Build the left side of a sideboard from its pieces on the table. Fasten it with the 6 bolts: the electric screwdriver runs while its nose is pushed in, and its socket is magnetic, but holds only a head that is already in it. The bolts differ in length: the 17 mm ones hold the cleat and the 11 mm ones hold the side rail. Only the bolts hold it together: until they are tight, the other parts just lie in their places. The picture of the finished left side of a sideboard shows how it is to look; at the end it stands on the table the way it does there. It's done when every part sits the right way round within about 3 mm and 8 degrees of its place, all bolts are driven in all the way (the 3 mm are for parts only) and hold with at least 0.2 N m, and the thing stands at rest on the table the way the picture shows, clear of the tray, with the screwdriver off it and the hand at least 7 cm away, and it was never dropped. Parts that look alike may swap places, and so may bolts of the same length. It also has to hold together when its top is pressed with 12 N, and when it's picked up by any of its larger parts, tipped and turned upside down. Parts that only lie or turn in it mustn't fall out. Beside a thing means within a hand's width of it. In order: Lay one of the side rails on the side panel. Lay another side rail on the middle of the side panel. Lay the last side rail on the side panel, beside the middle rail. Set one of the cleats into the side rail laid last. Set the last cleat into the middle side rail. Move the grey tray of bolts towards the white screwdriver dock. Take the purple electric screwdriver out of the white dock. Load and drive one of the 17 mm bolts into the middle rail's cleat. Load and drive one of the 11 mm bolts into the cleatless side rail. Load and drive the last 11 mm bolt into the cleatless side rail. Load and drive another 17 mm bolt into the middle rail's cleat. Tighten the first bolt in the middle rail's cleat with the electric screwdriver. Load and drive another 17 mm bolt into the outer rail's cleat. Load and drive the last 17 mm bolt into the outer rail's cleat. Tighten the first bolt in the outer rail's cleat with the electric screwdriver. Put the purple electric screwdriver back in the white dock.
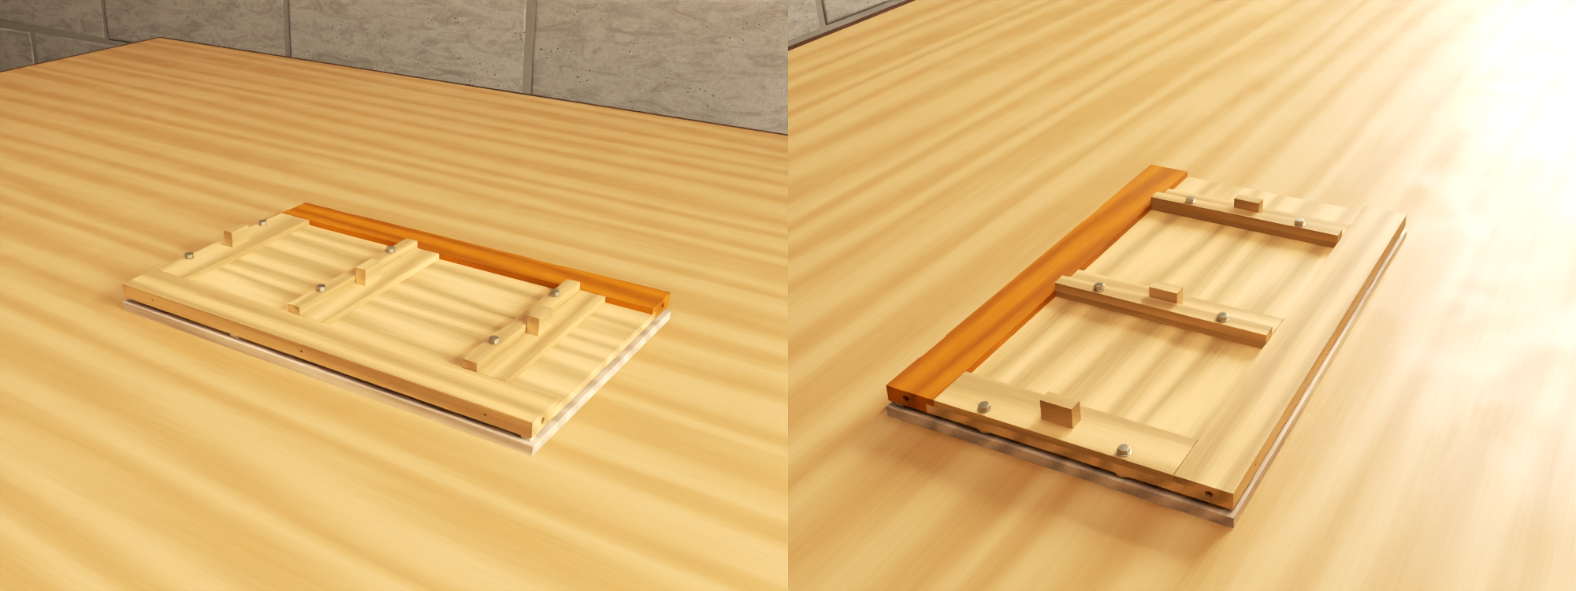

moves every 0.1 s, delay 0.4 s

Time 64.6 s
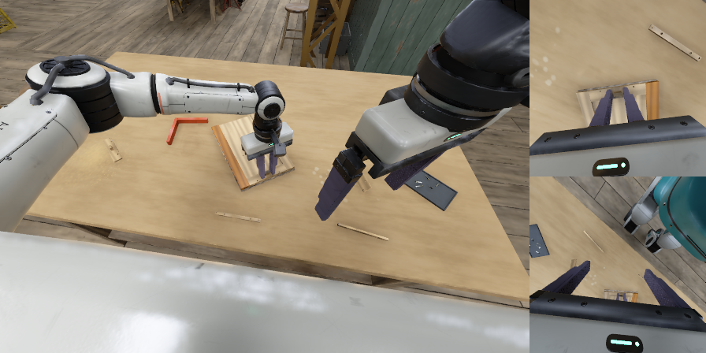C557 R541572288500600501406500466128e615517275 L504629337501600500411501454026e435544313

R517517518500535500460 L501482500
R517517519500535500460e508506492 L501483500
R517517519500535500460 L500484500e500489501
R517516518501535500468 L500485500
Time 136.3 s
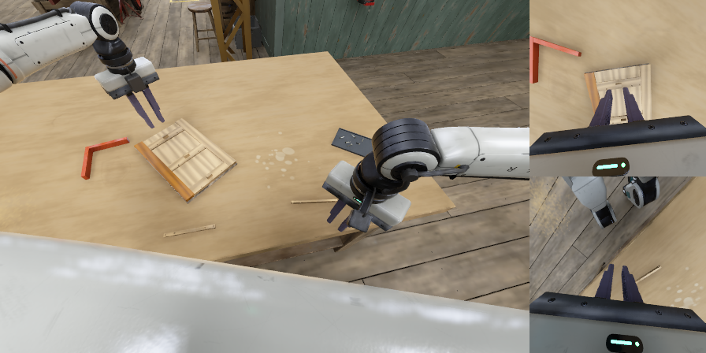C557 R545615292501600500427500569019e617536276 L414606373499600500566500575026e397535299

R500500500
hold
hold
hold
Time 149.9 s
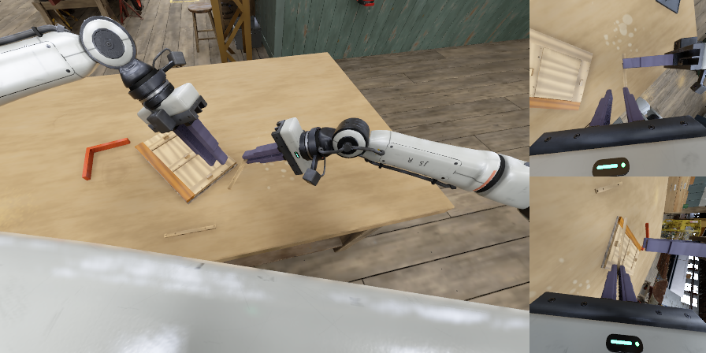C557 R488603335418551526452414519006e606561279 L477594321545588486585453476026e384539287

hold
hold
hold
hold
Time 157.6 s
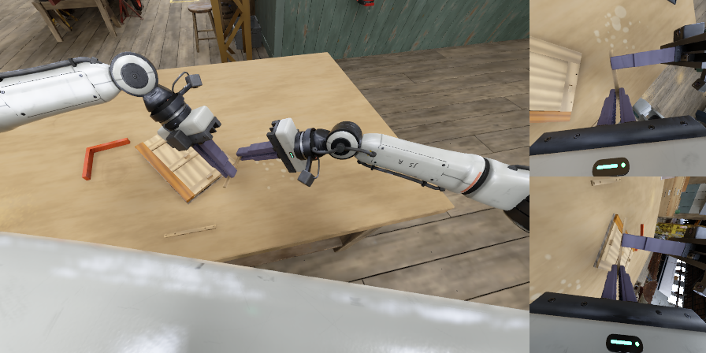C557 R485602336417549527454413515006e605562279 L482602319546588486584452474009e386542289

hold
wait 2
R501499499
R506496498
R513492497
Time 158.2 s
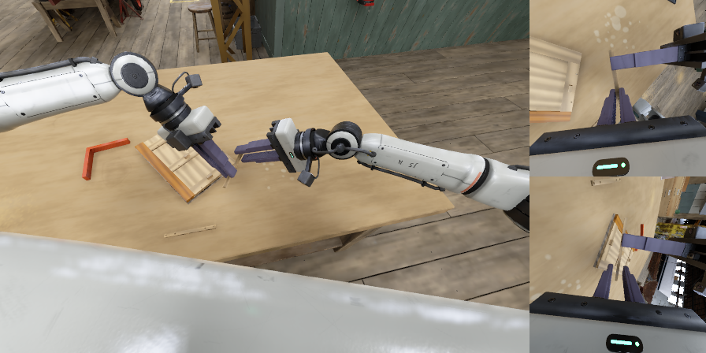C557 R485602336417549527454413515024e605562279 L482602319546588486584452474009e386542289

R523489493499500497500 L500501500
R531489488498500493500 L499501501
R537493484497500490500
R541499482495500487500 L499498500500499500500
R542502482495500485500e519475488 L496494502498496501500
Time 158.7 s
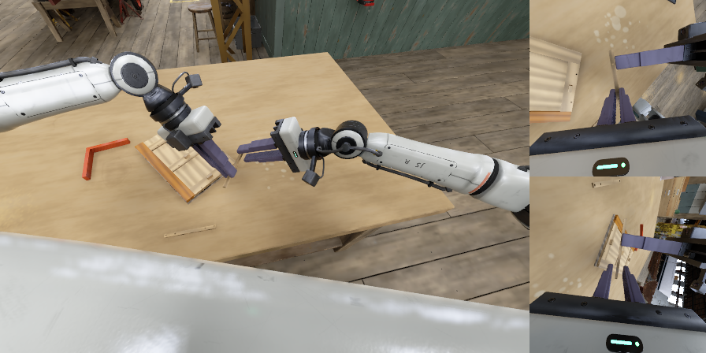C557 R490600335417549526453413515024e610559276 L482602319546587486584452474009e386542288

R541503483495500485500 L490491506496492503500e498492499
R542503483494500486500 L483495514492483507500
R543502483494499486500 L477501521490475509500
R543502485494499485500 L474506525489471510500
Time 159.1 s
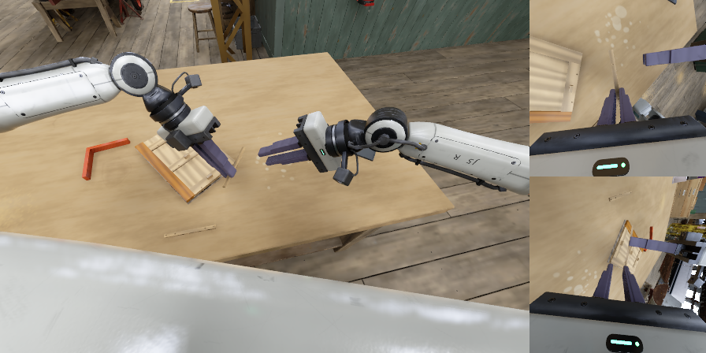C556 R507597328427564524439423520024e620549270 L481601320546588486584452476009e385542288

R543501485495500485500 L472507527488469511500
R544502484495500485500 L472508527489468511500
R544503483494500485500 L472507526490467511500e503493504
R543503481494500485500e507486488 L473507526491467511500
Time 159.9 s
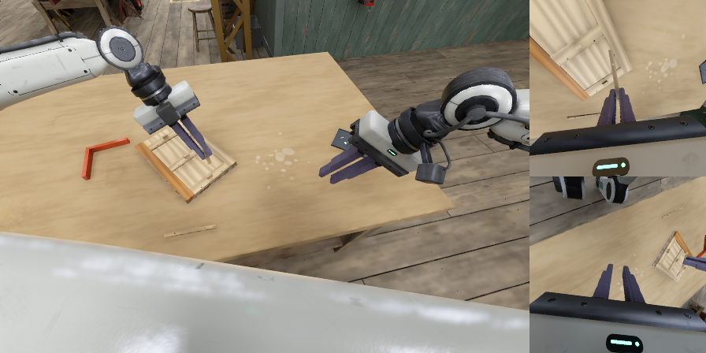C557 R545599314462592513413460529024e631536258 L459603339532594490579480558009e387536290

R538501483495500487500 L473504526495465509500
R531500486496500489500e502493494 L474505526496465509500e509495508
R525499490496500491500 L473507526497466509500
R518499493497500494500 L472508527498466508500
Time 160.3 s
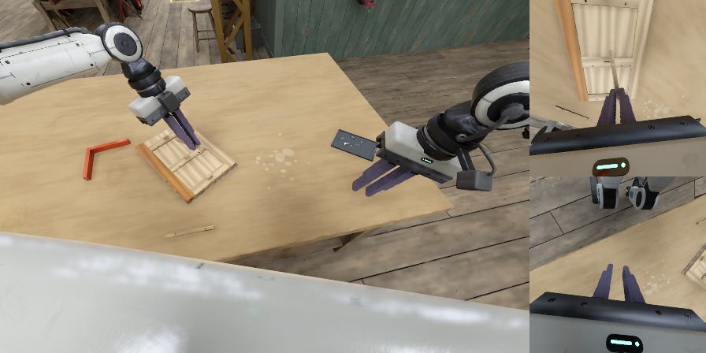C557 R565601306483598506407482531024e634534252 L447608351522597492541498591009e390537293

R511501496499500496500 L472508528499465508500
R505500498 L474507527500465508500
L477508524500467507500
R500500500 L484511517501472506500e512501508
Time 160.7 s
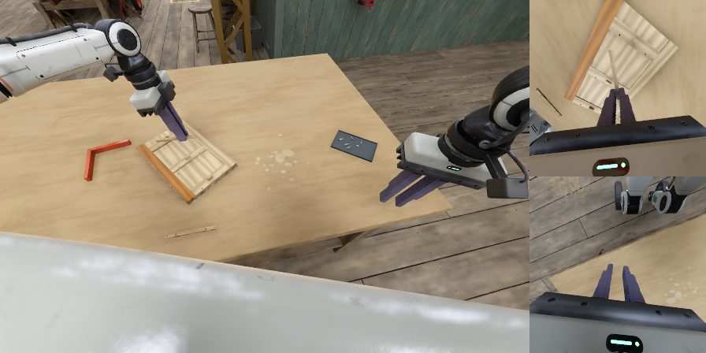C556 R578601301498600500405498531024e635533249 L434611362513599495488506599009e395538297

L490514510501478505500
L496514504501486503500
L499513500501493502500
L500507499501497501500
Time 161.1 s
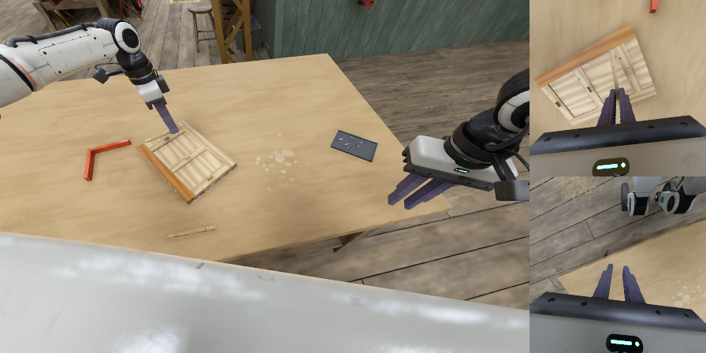C557 R580601300500600500405500531024e635533248 L423615372504600498439504579009e401539302

hold
L500500500
hold
hold
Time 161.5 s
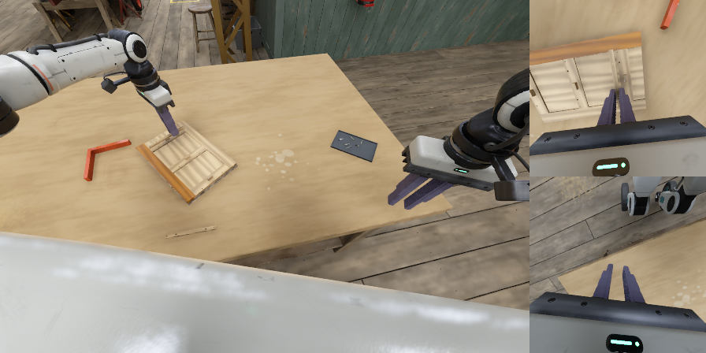C557 R580601300500600500405500531024e635533248 L421620374499600500425500567009e402540302

hold
hold
hold
hold
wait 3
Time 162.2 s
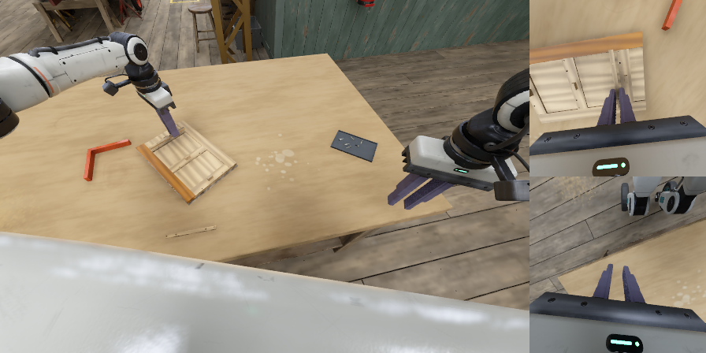C557 R580601300500600500405500531024e635533248 L421620374500600500425500566009e402540302

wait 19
L497501503
L494503505
L495505504
L497505503
L498506503
L499506502500500499500
L500506500
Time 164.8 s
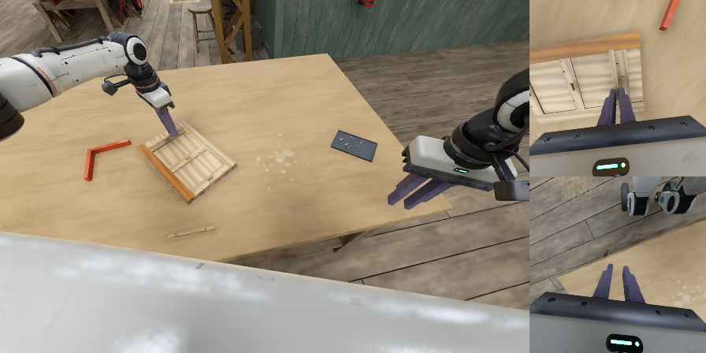C557 R580601300500600500405500531024e635533248 L419622375500600500425500566009e403541303

L500506500
L500504501
L499502501
L498502501
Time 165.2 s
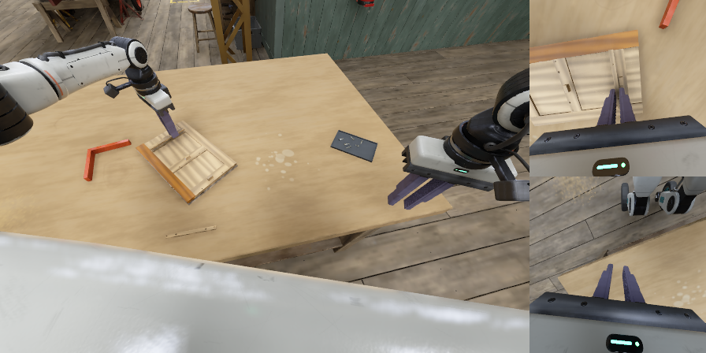C557 R580601300500600500405500531024e635533248 L419624376501600500425501566009e404543303

hold
L498500500
L498500499
hold
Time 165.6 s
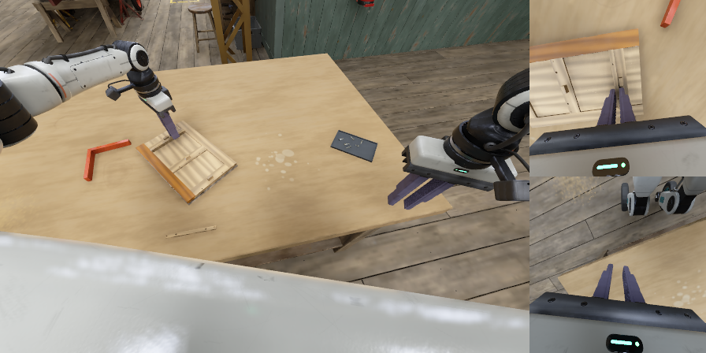C557 R580601300500600500405500531024e635533248 L419626376501600500425501566009e405544304

L499501500
L500501501
L501501501
hold
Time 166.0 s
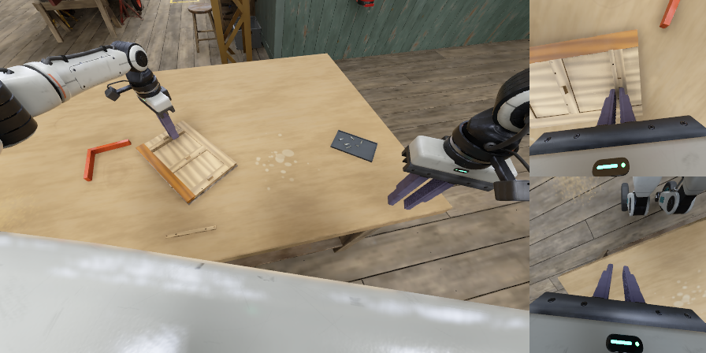C557 R580601300500600500405500531024e635533248 L418626376501600500425501566009e405544303

L502501501
L501501500
L500501499
L500502498
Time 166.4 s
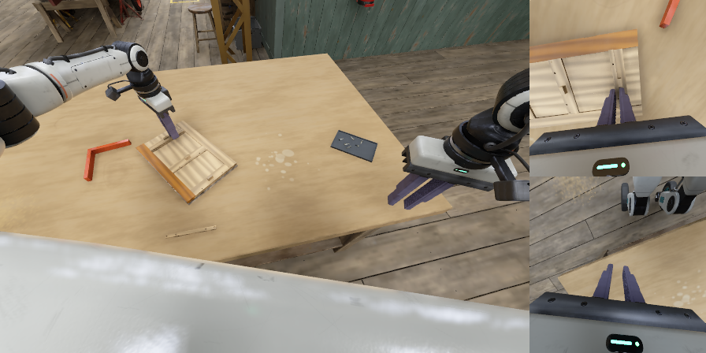C557 R580601300500600500405500531024e635533248 L418626376501600500425501566009e405544304

L500502499
hold
hold
hold
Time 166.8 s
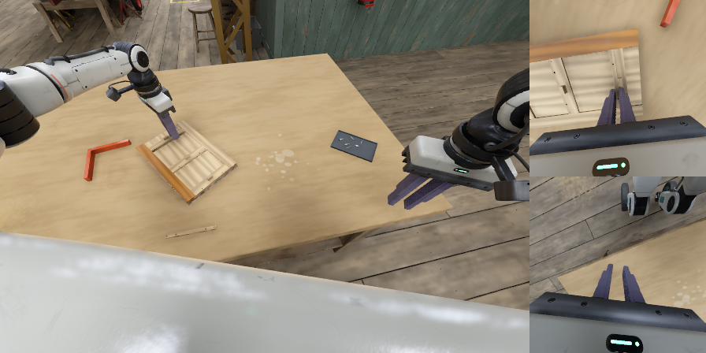C556 R580601300500600500405500531024e635533248 L419626376501600500425500566009e405544304

hold
hold
hold
hold
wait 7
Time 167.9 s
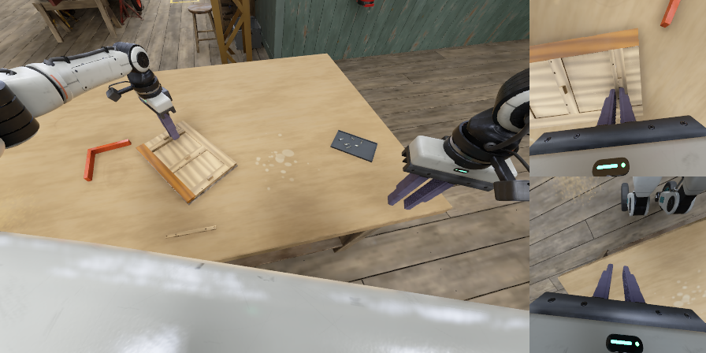C557 R580601300500600500405500531024e635533248 L419626376501600500425500566009e405544304

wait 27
L500500500500500500515
L500500500500500500509
hold
hold
hold
hold
L500500500
L500495500
L500488501
L500479501
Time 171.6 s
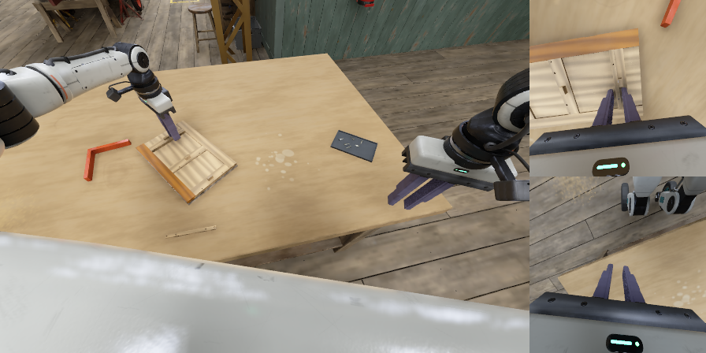C557 R580601300500600500405500531024e635533248 L419626376501600500425500566018e405544304

L500471500
L499469500
L499473499
L499479498
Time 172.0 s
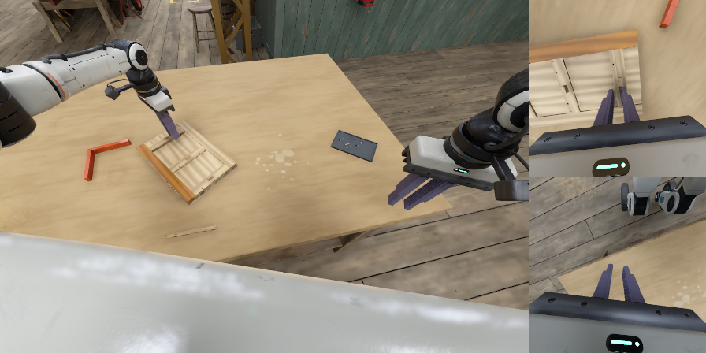C557 R580601300500600500405500531024e635533248 L419623376501600500425500566018e404542303

L499485499e500490500
Re500500500 L500491500
Le502497501
L499500499499500501500
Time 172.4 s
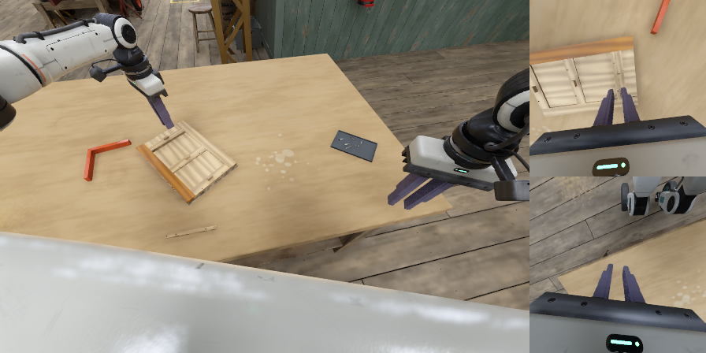C557 R580601300500600500405500531024e635533248 L418610376501600500425500566018e402537302

L500498500
hold
hold
R499500501 L498501499 B500500506
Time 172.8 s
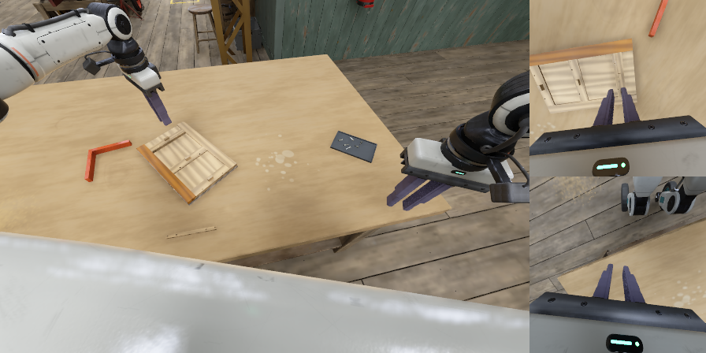C557 R580602300500600500405500531024e635534248 L418608376500600500425500566018e402536302

R496500504500499500500 L492500496500499500500 B500500516
R490500509500497500500 L481500491500497500500 B500500529
R486500512499495500500 L475500487500495499500 B500500541
R485500513500495500500 L473501485500495499500 B500500551
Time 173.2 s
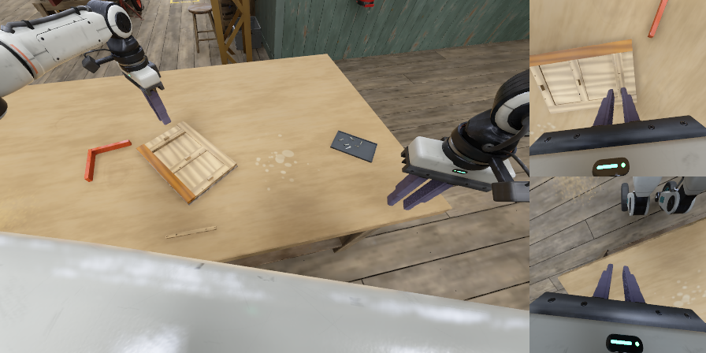C557 R580602300500600500405500531024e635534249 L418608376500600499425500566018e402536302

R486500512500495500500 L475501486500496500500 B500500559
R487499510500496500500 L478500487500496500500e484496486 B500500565
R489499508500497500500 L482500488500496500500 B500500570
R491501506501497500500 L485500490500497500500 B500500574
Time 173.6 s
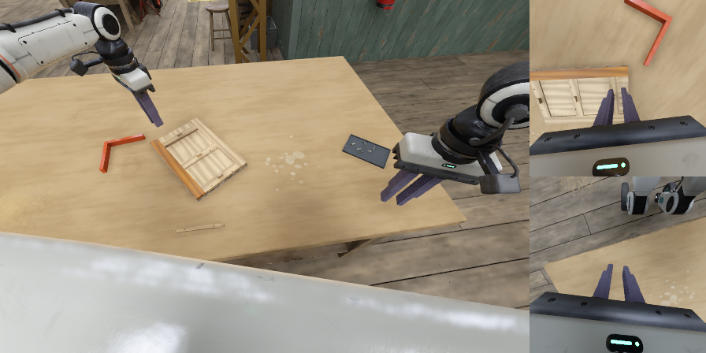C557 R575602304500600499403500526024e631534258 L410608371500600500422500562018e392536294

R494501504 L489500493499498500500 B500500574
R497499503 L495499497 B500500572
R500499501 L501499500 B500500569
R503500498 L506500503500501500500 B500500563
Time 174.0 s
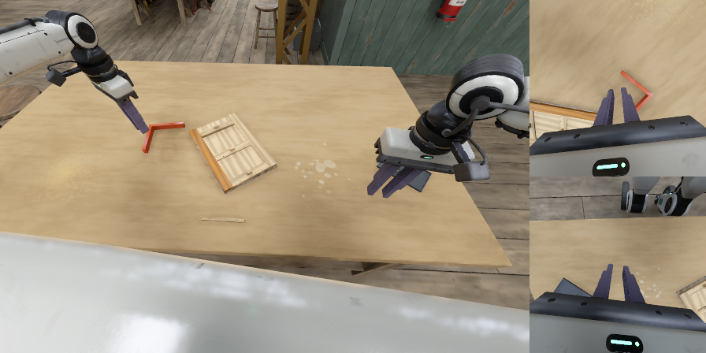C556 R570604308500600499402500520024e627535265 L401609365500600500418500557018e385537287

R507500495500502500500 L510500506500502500500 B500500555
R510500493500503500500 L515500509500503500500 B500500546
R511500491500503500500 L519500512500504500500 B500500535
R513501489500504500500 L523500514500504501500 B500500523
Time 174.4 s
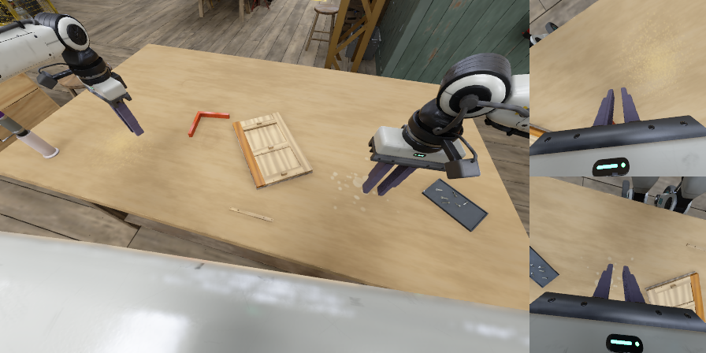C557 R569604309500600500402500519024e627535265 L399609364500600500417501556018e386537288

R515501487500505500500 L527500515500505501500 B500500511
R516500487500505500500 L528499515500505500500
R513500489500504500500 L523500513500504500500
R508500493500503500500 L515500508
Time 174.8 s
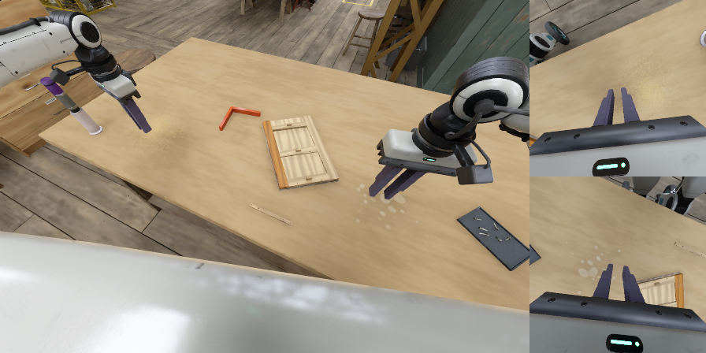C557 R573604306500600500403500524024e631535257 L406609369501600500420501561018e393537296

R503500497 L507500504500501500500
R501499499 L503500502
R501500499
hold
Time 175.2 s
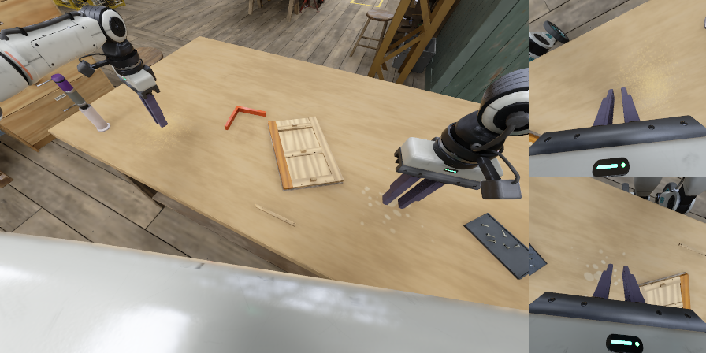C556 R579604301500600500405500530024e635535249 L417609375500600499425501566018e402538302

R500500500
hold
R500500500 L500500500
hold
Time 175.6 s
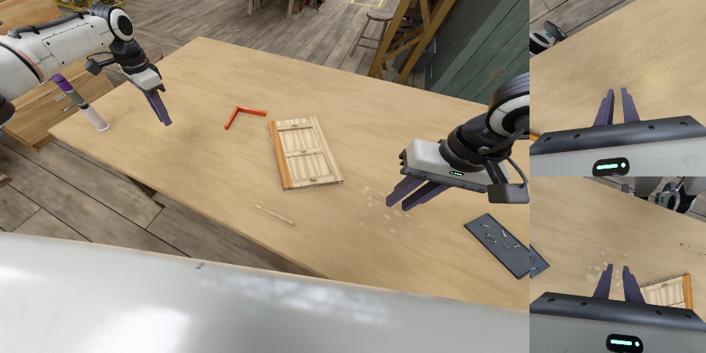C557 R580604300500600500405500531024e635535248 L418609376500600499425501566018e403538303

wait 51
L500500500500500500504
L505500496500498500500
L511501490500494500500
L520502482500488500500
L528502476500483500500
L534503472500479500500
L538504469499477500500
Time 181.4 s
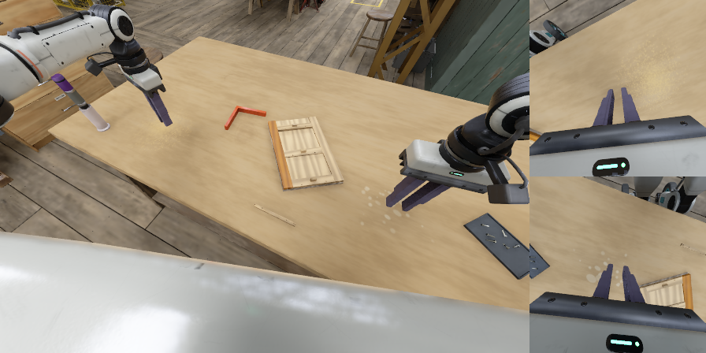C557 R580604300500600500405500531024e635535248 L420609374500600499423501564022e401538302

L539503467499476499500e496499497
L539502466499476499500
L538503466499476500500
L538504468499476500500
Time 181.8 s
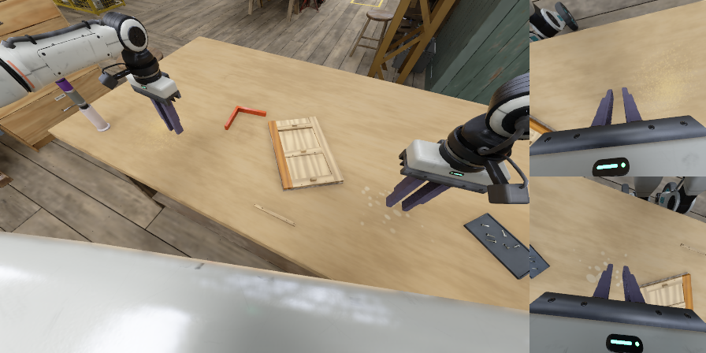C556 R580604300500600500405500531024e635535248 L433611363500600500409500541022e396539298

L539502469500476499500
L540502468500476499500e511501508
L539504467499476499500
L538506467499476500500
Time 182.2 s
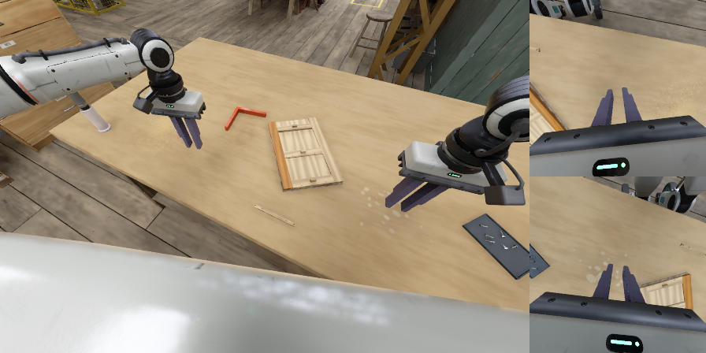C556 R580605300500600500405500531024e635535248 L451613348500600500400500505022e397540299

L538506467499476500500
L538506466499476499500
L538504468500476499500
L538503469500476500500e530504512
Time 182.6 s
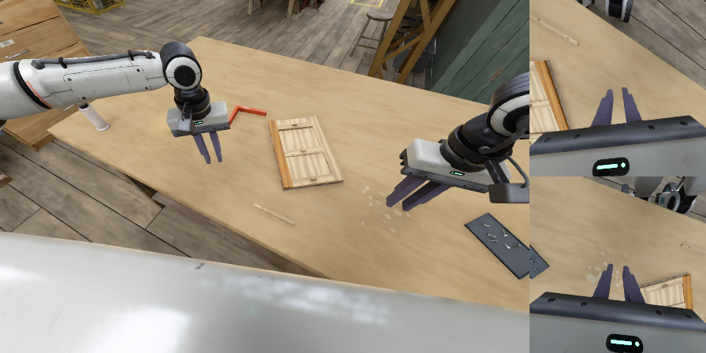C557 R580603300500600500405500531024e635535248 L468612334500600501405501468022e403540303

L539502471500476500500
L537503472500477499500
L528508476500479499500
L518513483500482499500
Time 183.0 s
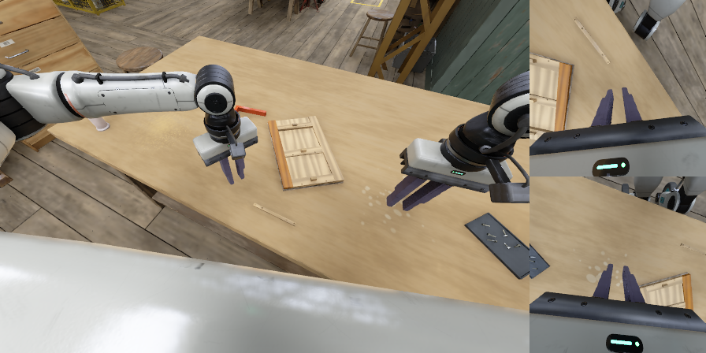C557 R580603300500600500405500531024e635534248 L486615319500600501423501436022e415543308

L509515490499488499500
L503513497499494500500
L500508500500498500500e501501500
L500503500
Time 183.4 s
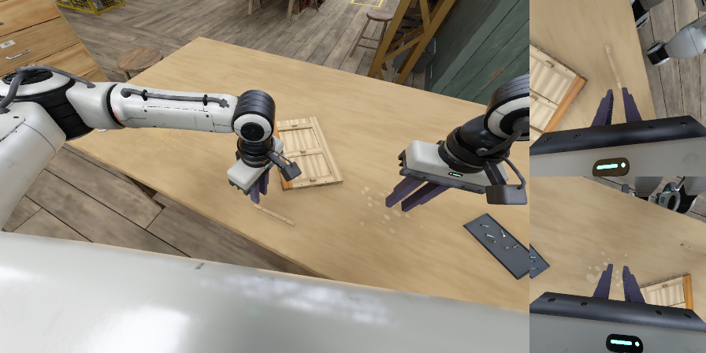C557 R580604300500600500405500531024e635535248 L501619308500600501448501415022e426548311

hold
hold
hold
hold
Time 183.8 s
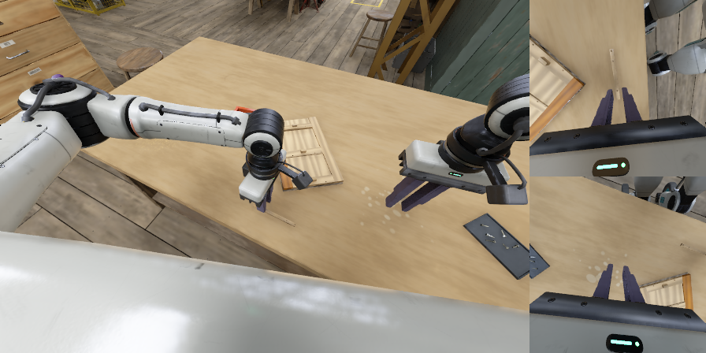C557 R580604300500600500405500531024e635535248 L502623306500600501456501410022e427550311

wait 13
L499502500
L497508501
L495514502
L495516502500501500500
L497514502
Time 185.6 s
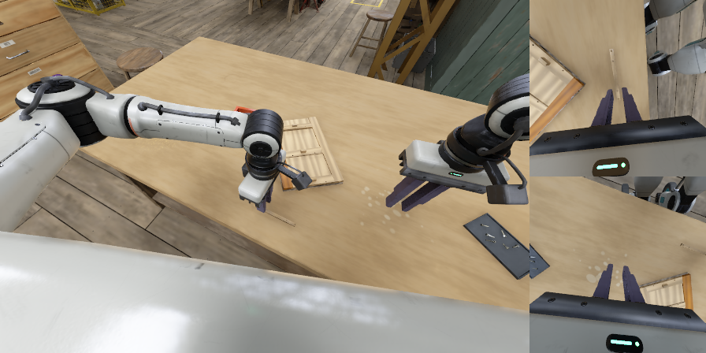C557 R580604300500600500405500531024e635535248 L502623306500600501455501410022e427550311

L498511501
L499509501
L500508501
L501506500
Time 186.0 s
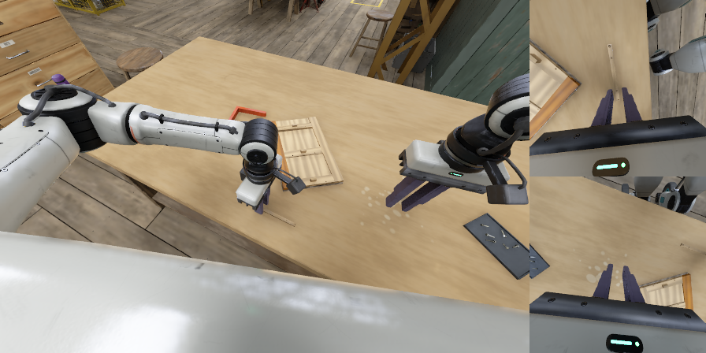C557 R580604300500600500405500531024e635535248 L500630307500600501455501411022e426553310

L501503499
hold
hold
L500500500
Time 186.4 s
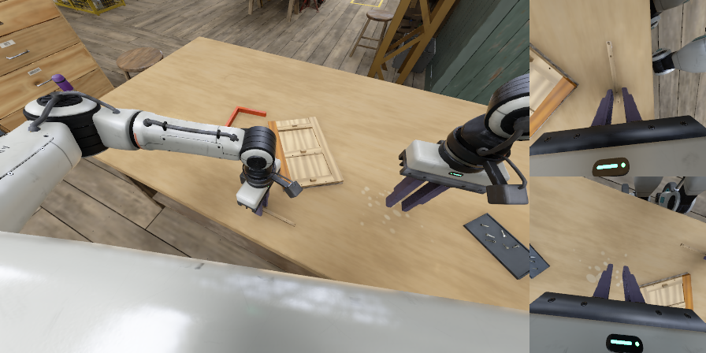C557 R580604300500600500405500531024e635535248 L500633307500600501455501411022e426555309

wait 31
L500500500500500500478
hold
hold
hold
hold
hold
hold
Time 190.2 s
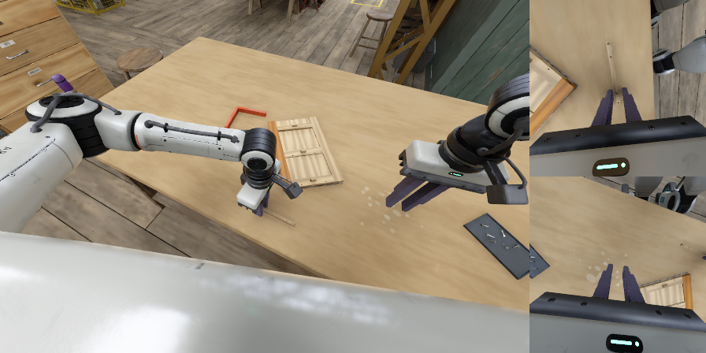C557 R580604300500600500405500531024e635535248 L500634307500600501455501411012e426555309

hold
R499499501500503501505 L500496500
R498496501501508502500 L500489501
R497493502501515504500 L502480501498499495500
R496491503501523506500 L505471501496499488500
R494489505500529508505 L511467503493498480500e464493490
